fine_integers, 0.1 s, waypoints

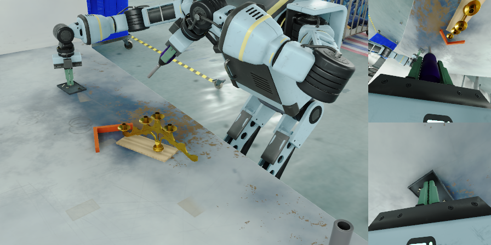R 550 -561 775, 0 0 -100, -97 25 0, 2. L 445 86 1070, 10 -71 -70, 88 39 -27, 36. Base. Camera 1000 1012 1442, -48 -73 -48, -84 54 1
55041,-56130,77501,-19280,24762,-21,178,44492,8605,107032,12600,21864,-8361,3648,0,0,0

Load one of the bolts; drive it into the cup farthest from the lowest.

54986,-56173,77503,-19286,24767,-8,0,44440,8666,107139,12573,21969,-8394,31,-5,-32,0
